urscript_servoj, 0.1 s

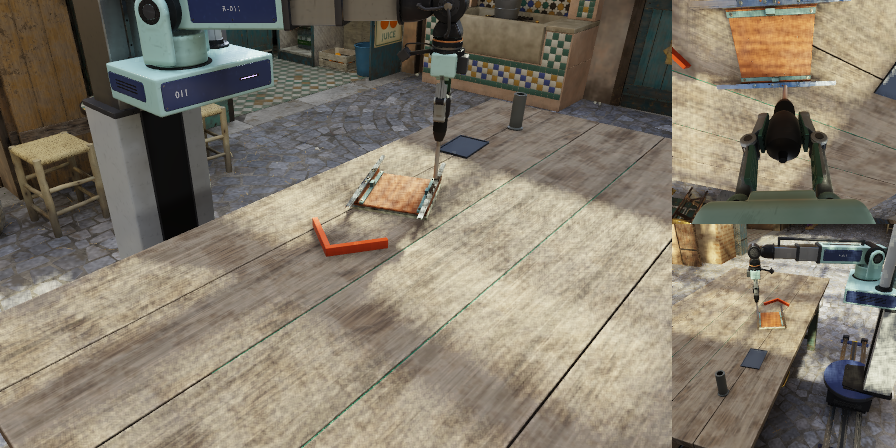R joints -26 93 99 99 -1 -93 2, 643 281 215, 0 0 -100, -41 91 0, 37. Torso joints 680. Base. Camera 1292 -750 610, -60 63 -50, 73 68 0
servoj([-0.4460, 1.6209, 0.099, 0.099, -0.0097, -1.6181, 0.0265])
rq_move(156)
set_torso([0.680])
set_base([0.000, 0.000, 0.0000])

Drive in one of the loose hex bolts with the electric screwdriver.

servoj([-0.4464, 1.6139, 0.098, 0.098, -0.0101, -1.6109, 0.0269])
rq_move(255)
